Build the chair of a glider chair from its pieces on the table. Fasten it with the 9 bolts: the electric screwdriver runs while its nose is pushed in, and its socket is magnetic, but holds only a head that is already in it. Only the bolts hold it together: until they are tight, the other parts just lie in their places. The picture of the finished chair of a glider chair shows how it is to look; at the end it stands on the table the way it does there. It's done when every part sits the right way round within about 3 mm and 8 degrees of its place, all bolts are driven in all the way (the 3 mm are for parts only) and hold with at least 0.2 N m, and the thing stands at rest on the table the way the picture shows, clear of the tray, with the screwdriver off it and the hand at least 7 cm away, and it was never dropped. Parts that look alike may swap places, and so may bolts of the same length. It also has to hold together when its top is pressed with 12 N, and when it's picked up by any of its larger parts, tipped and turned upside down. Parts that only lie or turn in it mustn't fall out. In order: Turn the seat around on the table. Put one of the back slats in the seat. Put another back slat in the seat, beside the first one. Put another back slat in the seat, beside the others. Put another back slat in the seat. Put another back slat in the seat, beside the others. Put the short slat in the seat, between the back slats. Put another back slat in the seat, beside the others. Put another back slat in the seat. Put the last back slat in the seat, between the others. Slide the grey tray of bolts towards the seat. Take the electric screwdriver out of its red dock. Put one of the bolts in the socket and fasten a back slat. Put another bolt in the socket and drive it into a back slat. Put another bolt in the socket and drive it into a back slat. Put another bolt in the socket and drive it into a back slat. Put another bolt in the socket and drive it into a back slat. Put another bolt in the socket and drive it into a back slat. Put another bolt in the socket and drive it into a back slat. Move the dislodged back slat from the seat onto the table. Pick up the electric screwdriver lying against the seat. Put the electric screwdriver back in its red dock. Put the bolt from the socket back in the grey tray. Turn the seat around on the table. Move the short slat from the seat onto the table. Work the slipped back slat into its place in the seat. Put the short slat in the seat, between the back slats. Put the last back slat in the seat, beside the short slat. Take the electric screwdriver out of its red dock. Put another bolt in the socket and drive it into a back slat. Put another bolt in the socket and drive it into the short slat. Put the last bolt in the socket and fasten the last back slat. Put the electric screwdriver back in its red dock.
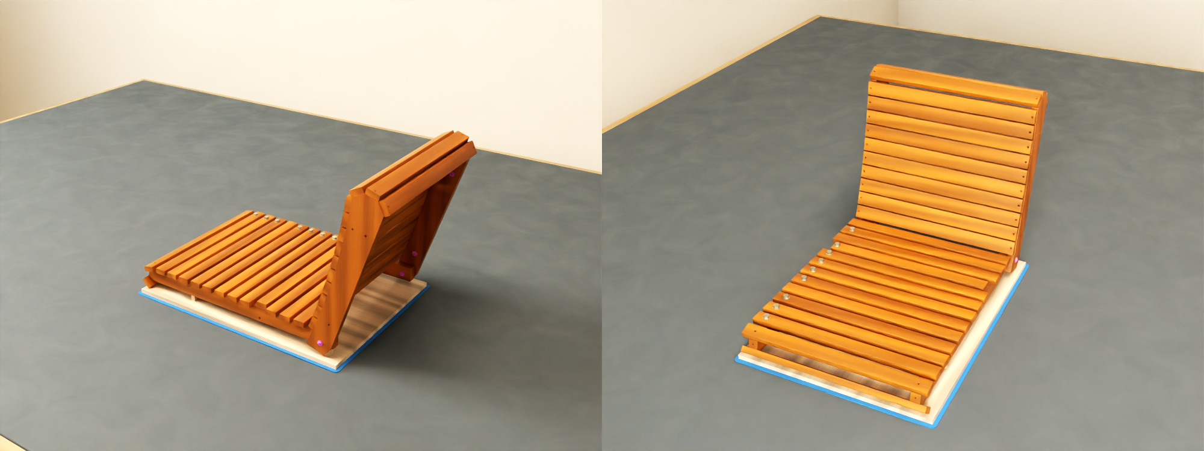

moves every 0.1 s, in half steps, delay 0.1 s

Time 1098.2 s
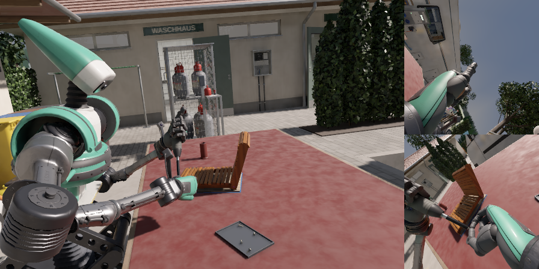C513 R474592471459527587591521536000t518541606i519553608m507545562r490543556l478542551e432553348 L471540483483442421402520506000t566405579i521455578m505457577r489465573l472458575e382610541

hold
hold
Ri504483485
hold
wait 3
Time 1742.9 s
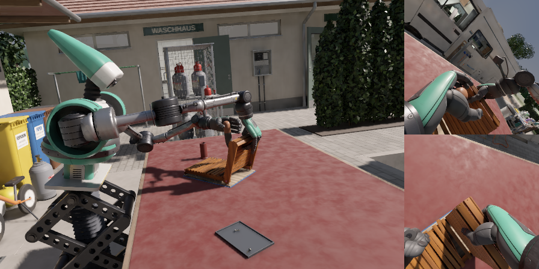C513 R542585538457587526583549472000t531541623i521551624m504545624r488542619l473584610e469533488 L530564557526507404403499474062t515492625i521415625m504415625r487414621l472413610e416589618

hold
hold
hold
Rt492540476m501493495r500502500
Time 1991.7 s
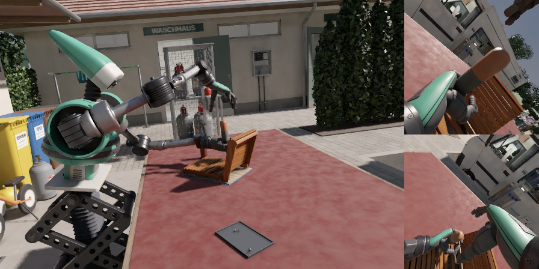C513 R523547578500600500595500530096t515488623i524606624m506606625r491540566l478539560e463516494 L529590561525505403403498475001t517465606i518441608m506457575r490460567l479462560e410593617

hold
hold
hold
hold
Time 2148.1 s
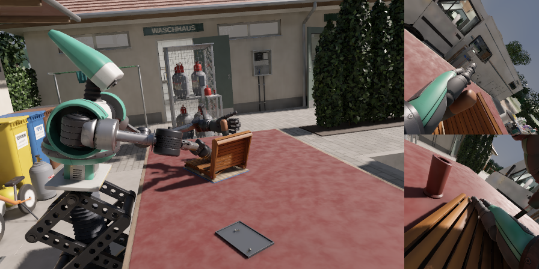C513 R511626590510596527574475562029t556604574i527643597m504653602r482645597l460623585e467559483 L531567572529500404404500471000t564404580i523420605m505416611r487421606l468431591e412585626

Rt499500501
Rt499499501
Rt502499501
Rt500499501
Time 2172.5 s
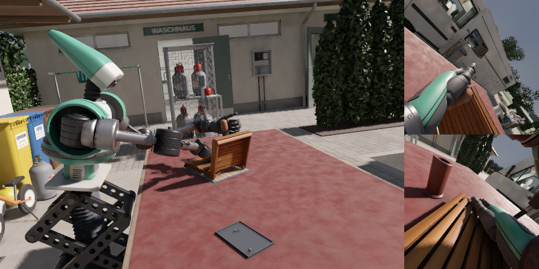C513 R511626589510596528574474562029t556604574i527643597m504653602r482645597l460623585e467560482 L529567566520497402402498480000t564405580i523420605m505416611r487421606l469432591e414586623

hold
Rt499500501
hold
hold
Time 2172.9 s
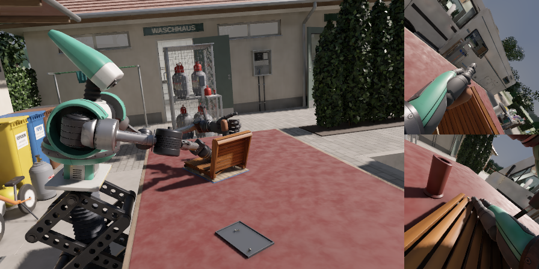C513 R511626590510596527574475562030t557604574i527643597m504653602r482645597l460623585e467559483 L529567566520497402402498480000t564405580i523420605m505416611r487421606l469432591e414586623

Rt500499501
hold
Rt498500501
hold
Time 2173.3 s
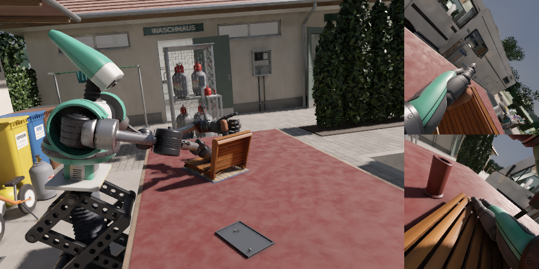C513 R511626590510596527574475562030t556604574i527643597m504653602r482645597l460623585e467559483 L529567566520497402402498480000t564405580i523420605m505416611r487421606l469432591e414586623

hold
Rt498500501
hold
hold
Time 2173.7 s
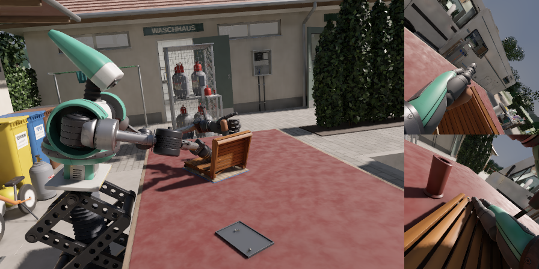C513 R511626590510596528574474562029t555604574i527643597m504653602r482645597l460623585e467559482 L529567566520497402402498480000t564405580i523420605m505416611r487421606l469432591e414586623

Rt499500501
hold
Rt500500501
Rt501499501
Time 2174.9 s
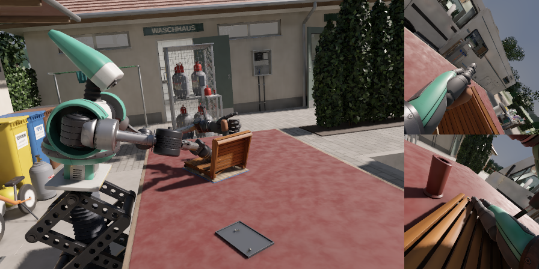C513 R511626590510596527574475562029t556604574i527643597m504653602r482645597l460623585e467559483 L529567566520497402402498480000t564405580i523420605m505416611r487421606l469432591e414586623

Rt501499501
hold
Rt500499501
Rt499500501
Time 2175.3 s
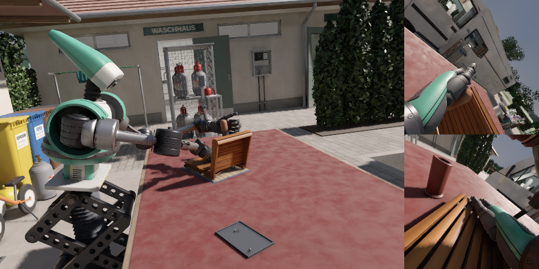C513 R511626590510596527574475562030t558603574i527643597m504653602r482645597l460623585e467559482 L529567566520497402402498480000t565405580i523420605m505416611r487421606l469432591e414586623

Rt498500501
hold
hold
Rt498500501
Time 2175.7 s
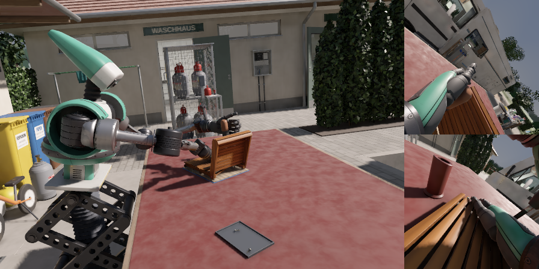C513 R511626590510596528574474562030t557604574i527643597m504653602r482645597l460623585e467560482 L529567566520497402402498480000t564405580i523420605m505416611r487421606l469432591e414586623

hold
hold
Rt499500501
hold
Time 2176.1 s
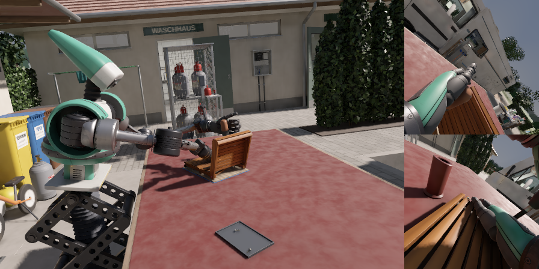C513 R511626590510596528574474562029t555604574i527643597m504653602r482645597l460623585e467559482 L529567566520497402402498480000t564405580i523420605m505416611r487421606l469432591e414586623

hold
hold
hold
Rt501500500
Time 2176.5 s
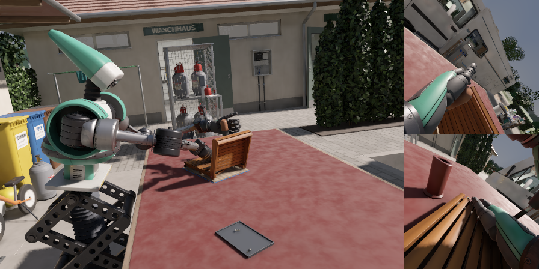C513 R511626590510596528574474562029t555604574i527643597m504653602r482645597l460623585e467559482 L529567566520497402402498480000t564405580i523420605m505416611r487421606l469432591e414586623

hold
hold
Rt501499501
hold
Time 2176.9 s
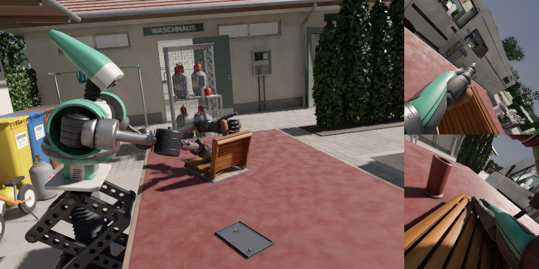C513 R511626590510596527574475562029t556604574i527643597m504653602r482645597l460623585e467559483 L529567566520497402402498480000t564405580i523420605m505416611r487421606l469432591e414586623

hold
hold
hold
hold
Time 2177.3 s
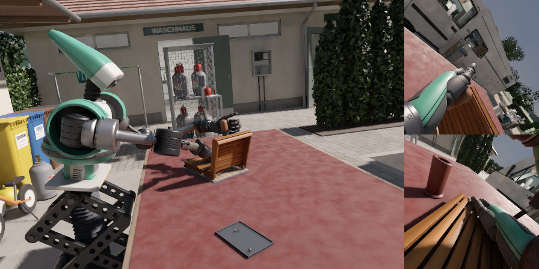C513 R511626589510596527574475562030t557604574i527643597m504653602r482645597l460623585e467559483 L529567566520497402402498480000t564405580i523420605m505416611r487421606l469432591e414586623

hold
Rt499499501
Rt499500501
hold
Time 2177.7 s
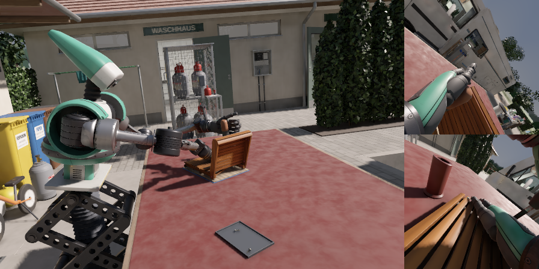C513 R511626589510596527574475562030t557604574i527643597m504653602r482645597l460623585e467559483 L529567566520497402402498480000t564405580i523420605m505416611r487421606l469432591e414586623

Rt499500501
hold
Rt499500501
hold
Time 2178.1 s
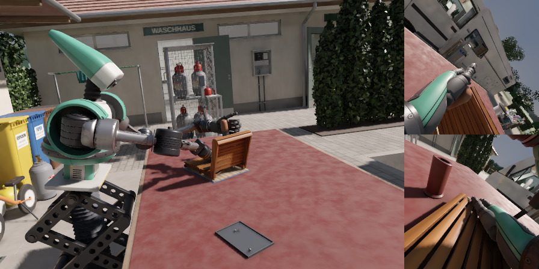C513 R511626590510596527574475562029t556604574i527643597m504653602r482645597l460623585e467559483 L529567566520497402402498480000t564405580i523420605m505416611r487421606l469432591e414586623

R500500500
R499494502t501499501
R498484503
R494472501
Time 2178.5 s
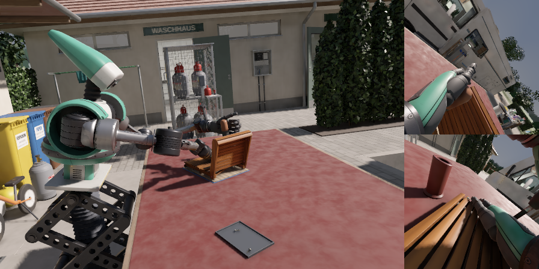C513 R511626590510596527574475562030t556604575i527643597m504653602r482645597l460623585e467559482 L529567566520497402402498480000t564405580i523420605m505416611r487421606l469432591e414586623

R488464497t499500499
R477464487t499501499
R463470480
R453476467e511486454
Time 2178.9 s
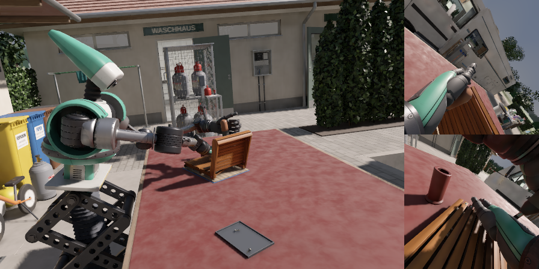C513 R508620589510596527574475562030t555604575i527643597m504653602r482645597l460622586e469557480 L529567566520497402402498480000t564405580i523420605m505416611r487421606l469432591e414586623

R444478458
R437474449499502502500
R434468445501504503500
R436460441501506503500t501500500e502482442
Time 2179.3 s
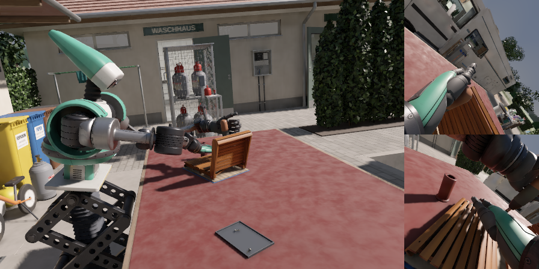C513 R498615581510596527574475562029t556604574i527643597m504653602r482645597l460622586e470555469 L529567566520497402402498480000t564405580i523420605m505416611r487421606l469432591e414587623

R442454443499508504500
R452440449498514506500
R460428455500520507500t497501500
R468418462501524510500t496501500e503464481
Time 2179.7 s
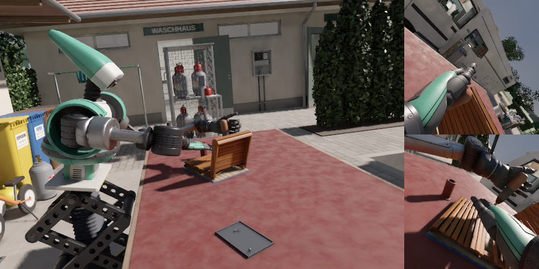C513 R486605570510596528579476556030t557603574i527643597m504653602r482645597l460622586e470551458 L529567566520497402402498480000t564405580i523420605m505416611r487421606l469432591e414586623

R475414465501528510500t497501500
R485414464500532512500t502499500
R494412462501534513500t502499500e502458497
R506412461501536513500
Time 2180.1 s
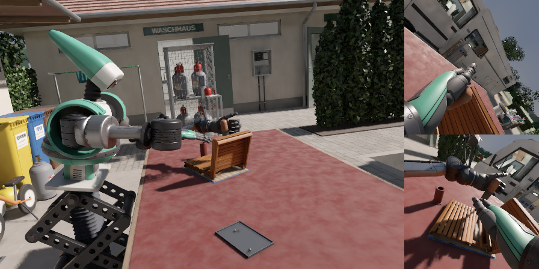C513 R481589563509596527589480540029t554604574i527643597m504653602r482645597l460622586e471545455 L529567566520497402402498480000t564405580i523420605m505416611r487421606l469432591e414587623

R518414462501538513500
R528418461500540514500
R535418461500542514500e499460502
R542420461502544516500
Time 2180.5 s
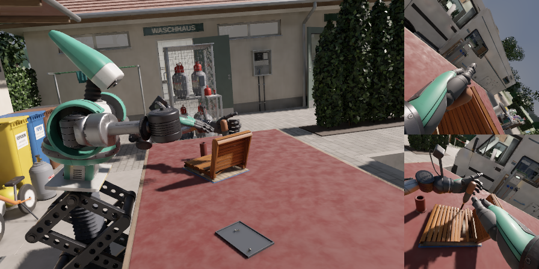C513 R484572555508596527598488515030t555604574i527643597m504653602r482645597l460622586e471538454 L529567566520497402402498480000t564405580i523420605m505416611r487421606l469432591e414587623

R550426461502546516500
R555444460503548517500
R557458461502550516500
R558480462502550516500e499478509
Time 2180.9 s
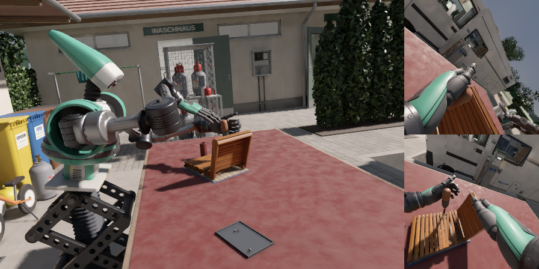C513 R493558547506596527599499484030t555604574i527643597m504653602r482645597l460622586e471531454 L529567566520497402402498480000t564405580i523420605m505416611r487421606l469432591e414587623

R559492465502546516500e495464504
R562500467503544514500e492456502
R563500470502542511500
R561504476502540511500e501484517
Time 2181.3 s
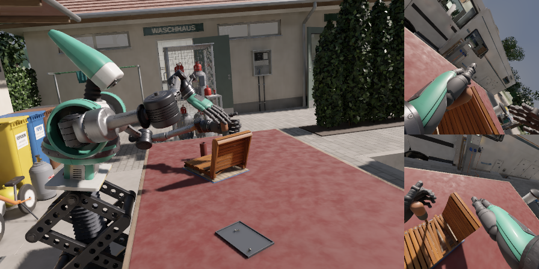C513 R506556539504596527586511450030t555604574i527643597m504653602r482645597l460622586e470524456 L529567566520497402402498480000t564405580i523420605m505416611r487421606l469432591e414586622

R560508482502536511500
R558506488501532510500
R553502492502530508500
R544506498502526508500
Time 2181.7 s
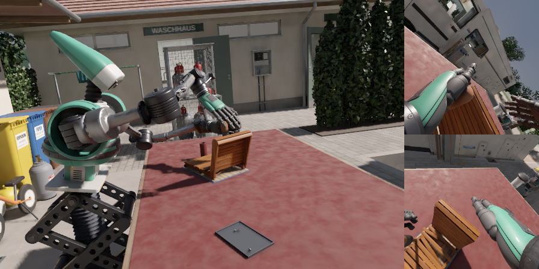C513 R517557535503596528572518433030t555604574i527643597m504653602r482645597l460622586e470524460 L529567566520497402402498480000t564405580i523420605m505416611r487421606l469432591e414587624

R539510506501524506500
R535512513499520504500e498490544
R528514519501516503500e495484540
R522510517501510503500 Le499494497
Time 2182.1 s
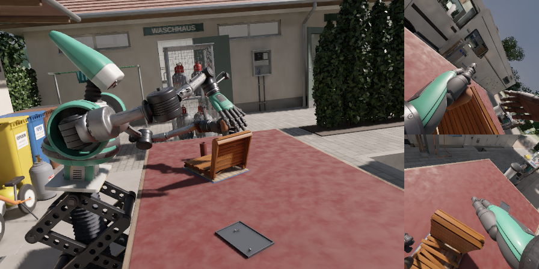C513 R525559536502596528558521422030t555604574i527643597m504653602r482645597l460622586e471524468 L529567566520497402402498480000t564405580i523420605m505416611r487421606l469432591e414587623

R515508514502508501500
R507502507
hold
hold
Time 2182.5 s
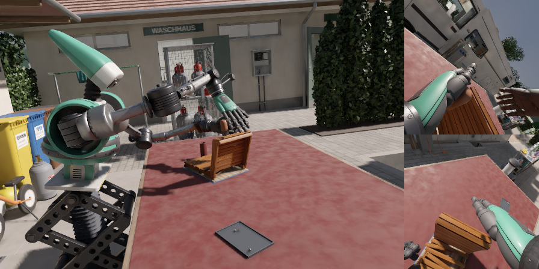C513 R529561539503596529553523418030t555604574i527643597m504653602r482645597l460622586e470522474 L529567566520497402402498480000t564405580i523420605m505416611r487421606l469432591e414586623

R500498500500500500500
hold
hold
hold
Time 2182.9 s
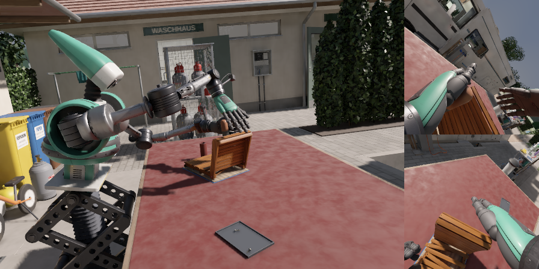C513 R529560539503596529553523418030t555604574i527643597m504653602r482645597l460622586e470522474 L529567566520497402402498480000t564405580i523420605m505416611r487421606l469432591e414586623

hold
hold
hold
hold
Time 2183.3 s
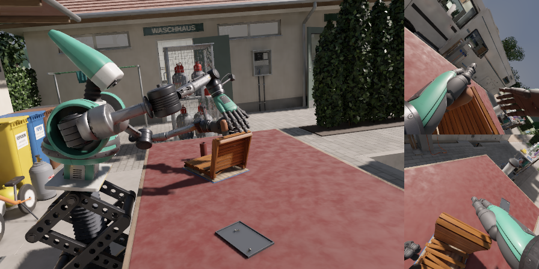C513 R529560539503596529553523418030t555604574i527643597m504653602r482645597l460622586e470522474 L529567566520497402402498480000t564405580i523420605m505416611r487421606l469432591e414586623

hold
hold
hold
hold
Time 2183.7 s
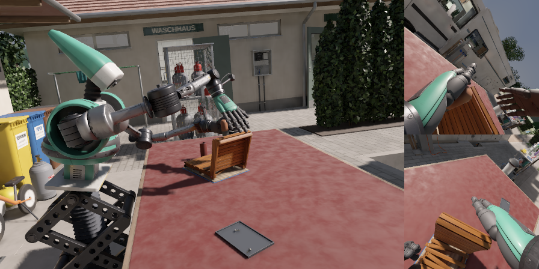C513 R529560539503596529553523418030t555604574i527643597m504653602r482645597l460622586e470522474 L529567566520497402402498480000t564405580i523420605m505416611r487421606l469432591e414586623

hold
hold
hold
Rt507495503i499497504m500499502
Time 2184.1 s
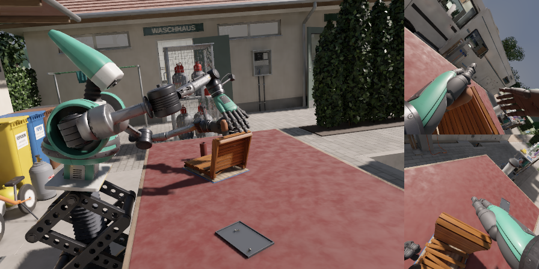C513 R529560539503596529553523418030t555604574i527643597m504653602r482645597l460622586e470522474 L529567566520497402402498480000t564405580i523420605m505416611r487421606l469432591e414586623

Rt522473517i498488513m500490509r501496504
Rt518444535i496476521m500478517r503485513l503496505
Rt489418546i495467523m500462520r504472520l506492509
Rt443409534i497475514m500464513r504476516l510485514
